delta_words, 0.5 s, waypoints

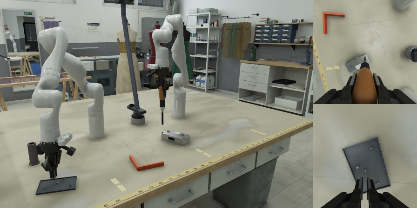R -422 540 912, -4 100 0, -7 0 -100, 8. L 34 311 1376, 1 100 -1, -46 2 89, 36. Camera 599, 0 27 96, 100 0 0

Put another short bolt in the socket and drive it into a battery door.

R down 14 near 3 open 1 L up 1 tipleft 1 close 16
